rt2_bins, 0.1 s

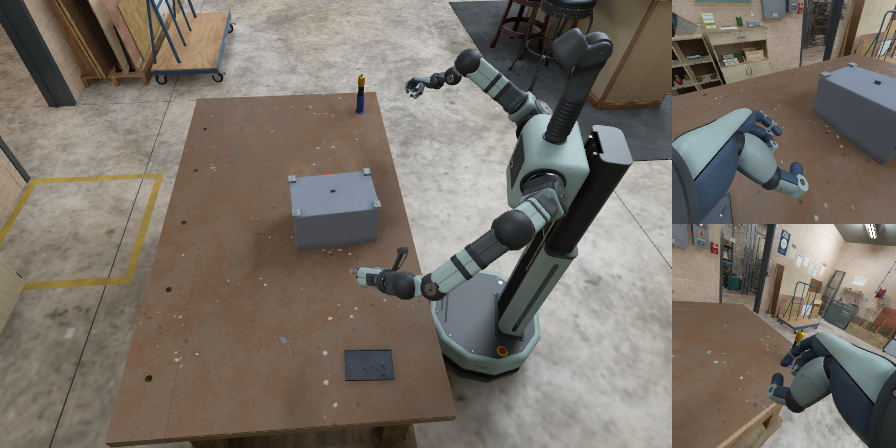R 523 -479 280, 52 27 -81, 68 -71 20, 5, tips 14 26 91, 15 52 92, 5 36 62, -8 34 55. L 524 426 236, 5 -71 -71, -98 -17 10, 30, tips 13 -10 92, 13 -68 92, 6 -37 62, -9 -34 55. Base. Camera 452 1153 1251, 15 -65 -75, -97 -23 0

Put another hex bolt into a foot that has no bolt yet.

0 128 128 128 128 128 128 240 128 128 128 128 128 128 128 128 128 128 128 128 125 141 118 139 132 135 203 128 127 128 128 130 129 128 128 128 128 128 128 128 128 128
